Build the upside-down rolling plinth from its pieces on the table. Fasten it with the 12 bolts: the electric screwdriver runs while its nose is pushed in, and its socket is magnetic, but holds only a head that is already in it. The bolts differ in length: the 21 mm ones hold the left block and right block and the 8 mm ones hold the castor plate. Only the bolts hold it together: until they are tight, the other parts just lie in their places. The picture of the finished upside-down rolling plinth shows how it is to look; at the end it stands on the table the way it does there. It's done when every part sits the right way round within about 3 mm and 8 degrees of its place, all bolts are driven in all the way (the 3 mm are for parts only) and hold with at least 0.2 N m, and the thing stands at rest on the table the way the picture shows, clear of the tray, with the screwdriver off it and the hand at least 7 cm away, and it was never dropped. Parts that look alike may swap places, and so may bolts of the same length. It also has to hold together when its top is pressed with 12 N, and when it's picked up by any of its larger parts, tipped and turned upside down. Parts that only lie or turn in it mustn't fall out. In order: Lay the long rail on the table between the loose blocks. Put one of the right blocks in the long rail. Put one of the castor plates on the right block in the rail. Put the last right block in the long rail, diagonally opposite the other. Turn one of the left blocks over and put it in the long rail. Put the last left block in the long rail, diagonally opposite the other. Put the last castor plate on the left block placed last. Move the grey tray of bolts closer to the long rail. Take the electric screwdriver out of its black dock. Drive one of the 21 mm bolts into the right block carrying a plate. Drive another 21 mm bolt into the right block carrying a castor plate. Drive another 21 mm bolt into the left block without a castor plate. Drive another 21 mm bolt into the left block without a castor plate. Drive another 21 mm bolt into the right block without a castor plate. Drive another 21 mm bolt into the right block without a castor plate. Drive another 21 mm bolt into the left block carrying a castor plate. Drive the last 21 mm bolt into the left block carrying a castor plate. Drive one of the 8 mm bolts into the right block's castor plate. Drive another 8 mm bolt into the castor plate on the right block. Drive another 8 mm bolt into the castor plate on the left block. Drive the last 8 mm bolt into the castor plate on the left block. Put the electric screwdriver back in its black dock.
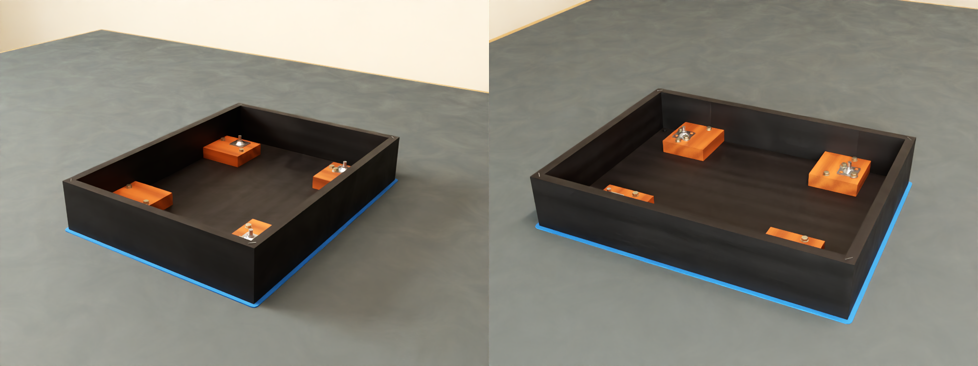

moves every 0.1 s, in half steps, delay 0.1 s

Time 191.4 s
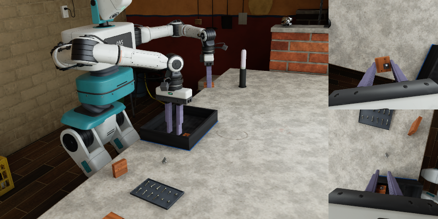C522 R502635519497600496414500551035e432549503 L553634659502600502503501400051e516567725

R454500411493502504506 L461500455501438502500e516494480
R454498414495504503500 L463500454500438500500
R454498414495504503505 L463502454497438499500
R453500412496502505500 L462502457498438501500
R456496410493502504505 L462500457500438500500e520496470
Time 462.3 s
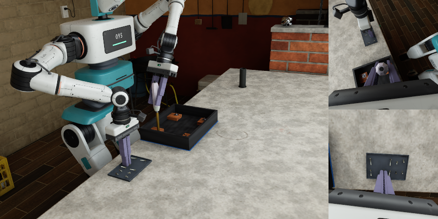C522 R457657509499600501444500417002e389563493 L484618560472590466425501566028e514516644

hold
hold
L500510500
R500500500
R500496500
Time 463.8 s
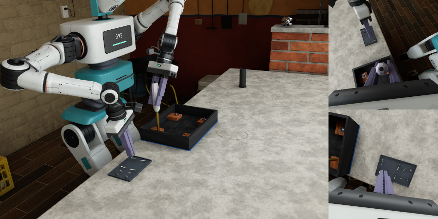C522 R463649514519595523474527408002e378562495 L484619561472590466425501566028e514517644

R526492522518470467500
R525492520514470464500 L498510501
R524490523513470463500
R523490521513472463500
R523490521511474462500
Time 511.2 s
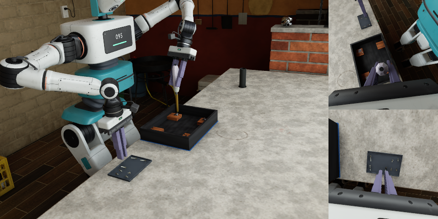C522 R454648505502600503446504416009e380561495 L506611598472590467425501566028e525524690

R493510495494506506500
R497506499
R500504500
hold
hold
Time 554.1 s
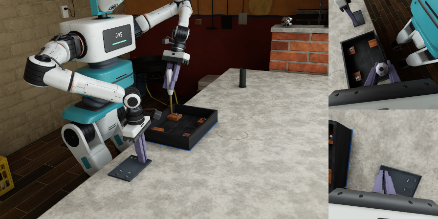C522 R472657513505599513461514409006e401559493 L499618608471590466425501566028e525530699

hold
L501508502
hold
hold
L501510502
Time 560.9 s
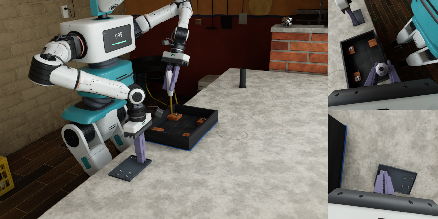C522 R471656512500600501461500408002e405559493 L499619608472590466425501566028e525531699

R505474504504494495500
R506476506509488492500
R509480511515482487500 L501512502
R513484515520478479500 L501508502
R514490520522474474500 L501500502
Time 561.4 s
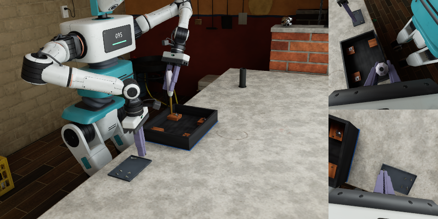C522 R473650515510599512474514404002e397558493 L499619608472590466425501566028e525532700

R514494524522472469500e455504502 L501486502
R514494524521470468500 L499468503
R515492522520470466500 L501444502
R514492520520472466500 L499430498
R514490520517472465500 L496426493
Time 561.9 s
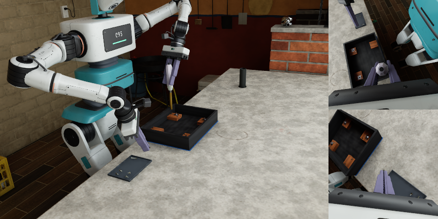C522 R477648521532587537509536407002e385560494 L499608608472590466425501566028e523527703

R514490520515474462500 L495436480
R512490521514474460500 L494452457
R513490518513476458500 L490472434
R513488518513478458500 L486488414
R514486520512480456500 L483496404
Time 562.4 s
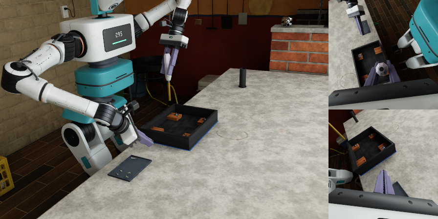C522 R481645526550565557544538418002e380565495 L497597594472590467425501566028e524520689

R512486521511482455500 L483498404
R511486519510484453500 L484498406
R511486519507484452500 L482496407
R513486518507488452500 L478498404
R512484516507490452500 L476502401
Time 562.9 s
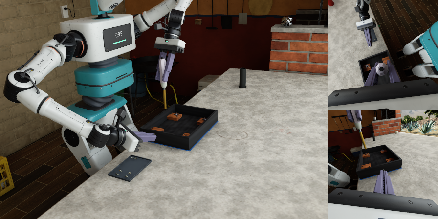C522 R484641531563534570568519429002e381574497 L491597567471590467425500566028e523519661

R512486516506492458500 L479502402
R512490516504494463500 L480500403
R512492516505496472500e518528504 L480498408
R511496515504498482500 L484498410
R509498511501498490500 L489500424
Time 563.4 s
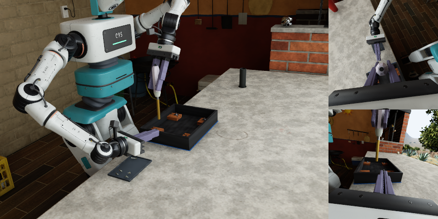C522 R488638536566510574575500434002e386584498 L485597541471590467425500566028e515524636

R505498509500500496500 L493502442
R502498508 L497506463
L501504481
L503502494
hold
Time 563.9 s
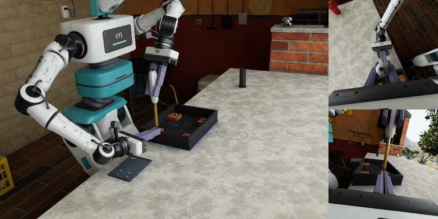C522 R488638537566509574575498433002e386584498 L484598531472590466425501566028e510528628

hold
hold
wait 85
L500500504
L501502506
L503502505
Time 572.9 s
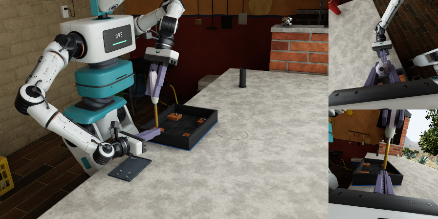C522 R488638537566509574575498434002e386584498 L484599532472590466425501566028e511528629

L502502503
hold
L500500500
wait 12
L501500502
L501504502
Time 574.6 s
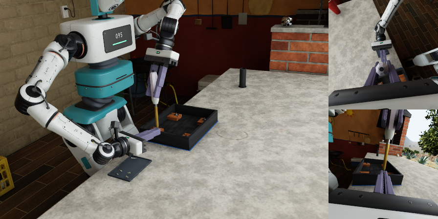C522 R488638537566509574575498434002e386584498 L484599532472590466425501566028e511528629

L500506500
L500504500
L500506500
L500508500
L500510500
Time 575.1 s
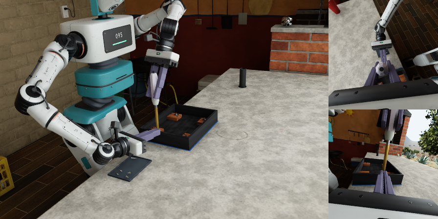C522 R488639537566510574575499433002e386584498 L484601532472590466425501566028e512529629

L500510500
L500510500
L499510498
hold
hold
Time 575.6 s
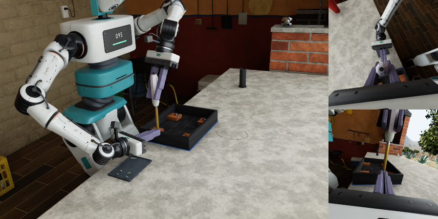C522 R488639537567510574574499433001e386584498 L485602532472590467425501566028e511529628

R501494502 L498504501
L498502501
L498500501
L498498501
hold
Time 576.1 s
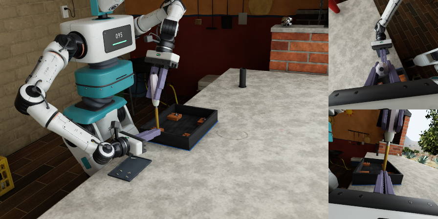C522 R488638537566510574575499433001e386584498 L485601532472590466425501566028e511529628

hold
L500502500
hold
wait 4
R500498500502500499514
R500498500502500499511
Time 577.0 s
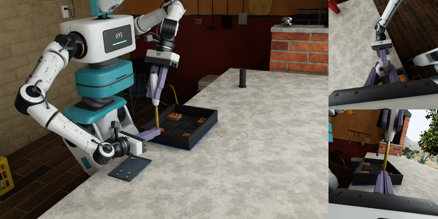C522 R488638537566509574575499433001e386584498 L485601532472590466425501566028e511529628

hold
hold
hold
hold
hold
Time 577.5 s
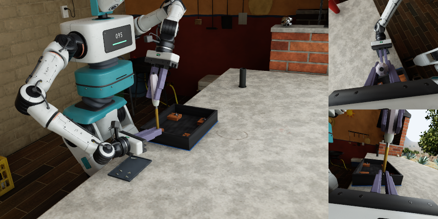C522 R488638537566508574575499434012e386584498 L485601532472590466425501566028e511529628

R496504497 L501496502
R494504494498500501500 L502494503
R491504492499500507500 L511494512
R489502488499500514500 L520494523
R485506486498502524500 L531494535
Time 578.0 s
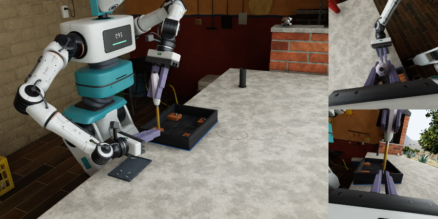C522 R487638535566513574575502433012e385582498 L487601535472590466425501566028e513528631

R479510484497506536500 L543494547
R477510483495508549500 L552498560
R478512485495510556500 L558502571
R476512486494514559500 L563502575
R474510487494518559500 L565500574
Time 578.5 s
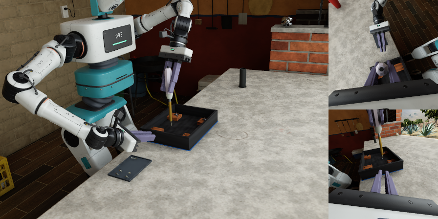C522 R480641531559545567560531427012e378570496 L502601552472590466425502566028e523527649

R475510484491522558500 L564500572
R472514483490524556500 L562504569
R472514483489526554500 L562504569
R474512482487530554500 L562502569
R473510481484534553500 L561500571
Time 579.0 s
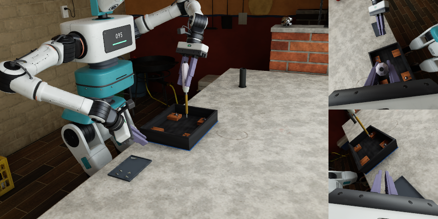C522 R473644526540577549520545413012e376563496 L519601571472590466425501566028e529530668

R473510481483534551500 L560498570e505504557
R473510481481536548500e532484491 L552504560
R472508479478538542500 L542512550
R475508480479536537500 L530524533
R477512483481532531500 L521532520
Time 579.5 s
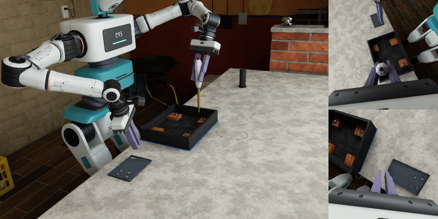C522 R465647521516596523473527408012e384559494 L532605587472590466425501566028e530532680

R485512486485524522500 L511530508
R490512490490516515500 L505524502
R493510495495508507500 L501516502
R497508499497502504500 L499508503
L498502501
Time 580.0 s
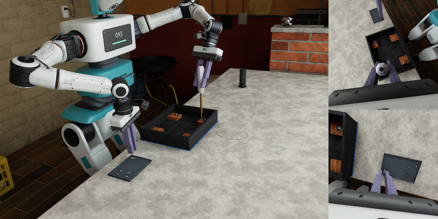C522 R463650519505599513458514411012e389560493 L534611588472590466425501566028e531535681

R500502500
hold
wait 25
L500500500
L501502502
L501506502
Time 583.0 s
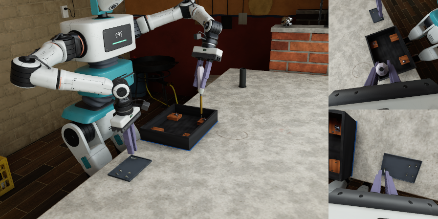C522 R463650519505599513458514410012e390560493 L534611588472590466425501566028e531535680

hold
L500502500
hold
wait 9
L500500500
L500502500
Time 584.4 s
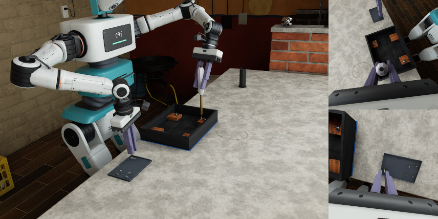C522 R463650519505599513458514410012e390560493 L534612588472590466425501566028e531536680

L500504500
L500504500
L500504500
L502504499
L500504500
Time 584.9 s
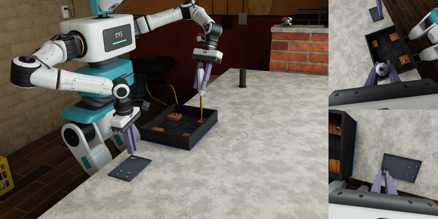C522 R463650519505599513458514410012e390560493 L534614588472590466425501566028e531537680

L500504500
hold
hold
L500498500
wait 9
R500502500 L500500500
R502506499 L500502500
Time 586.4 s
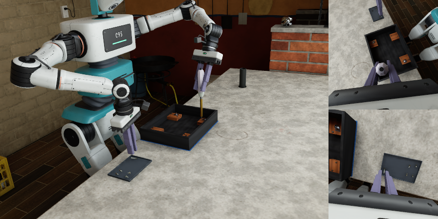C522 R463650519505599513458514410012e390560493 L534615588472590466425501566028e531537680

R503512498500498500500 L502506499
R503518496 L502510499
R503522496500498500500 L502512499
R503522498 L502510499
R502520499 L502510499
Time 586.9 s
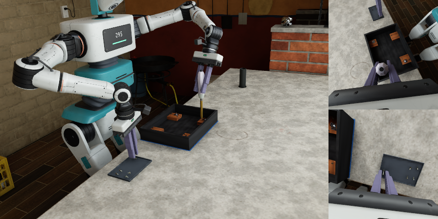C522 R463655518505599513459514410012e392561493 L534617588471590467425501566028e532538679

R500512500e503496498 L500512500
R500506500 L501510502
L501510502
hold
hold
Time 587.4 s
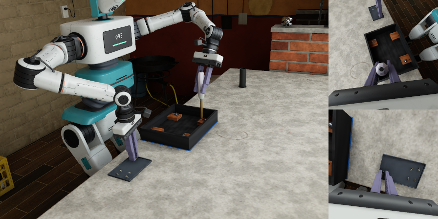C522 R463657518505599513459514410012e392561493 L534617588471590467425501566028e532540679

R502502499500500500494
L500510500
R500500500
hold
L500510500
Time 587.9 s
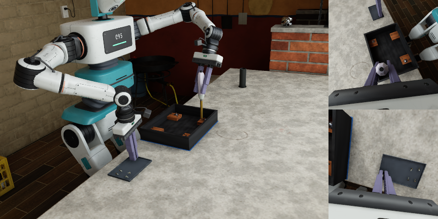C522 R463657518505599513459514410006e392561493 L534618588472590467425501566028e532539679

hold
L498510501
hold
hold
hold
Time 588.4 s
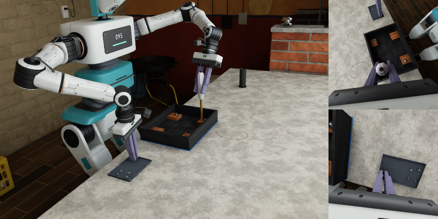C522 R463657518505599513459514410006e392561493 L534618588472590467425501566028e532539679

L497510499
R499498498
R498498497498500501500 L500510500
R500500496490500503500
R500502496483500507500
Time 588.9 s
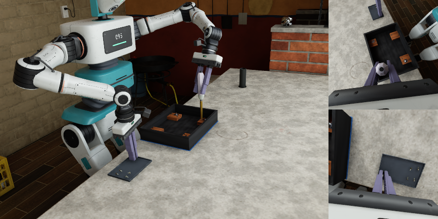C522 R463656518504599510459511409006e393561493 L534618588472590467425501566028e532539679

R498502497484500509500 L501510502
R499502498488500507503
L500510500
hold
hold
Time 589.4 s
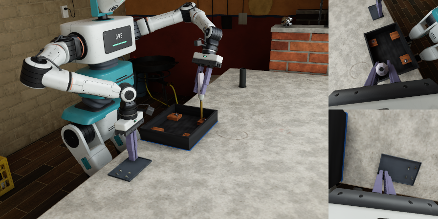C522 R463657517499600501459500409009e398561493 L534618588472590467425501566028e532540679

L500510500
hold
hold
L500510500
hold
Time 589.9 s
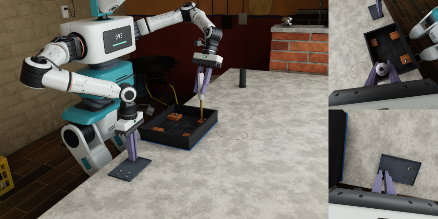C522 R463657517499600501459501409009e398561493 L534618588472590467425501566028e532540679

R498500501
R495500503 L500510500
R493500504
R495500503 L501510497
R497500502
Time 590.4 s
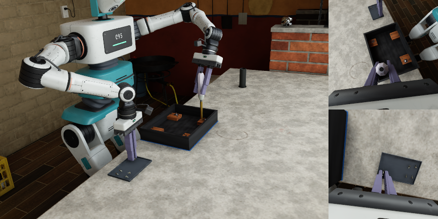C522 R461657518499600501459501409009e397561493 L534618588472590467425500566028e532540679

R496502500 L500510500
L500510500
hold
R502500499500500500503
R502500499500500500503
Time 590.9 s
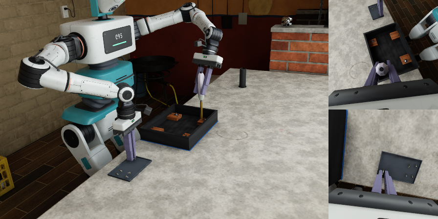C522 R461657518499600501459501409009e396561493 L534619588472590467425500566028e532540679

R502500499500500500503 L500510500
R500500500500500500496
hold
L500510500
hold
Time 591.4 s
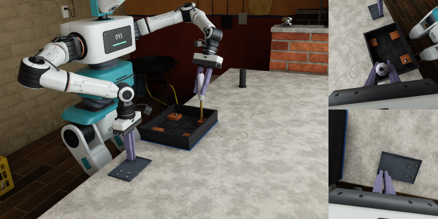C522 R461657518500600501459501409006e396561493 L534619588472590467425500566028e532540679

L500510500
hold
R504502500 L500512500
R506502499
R505500497 L501510502
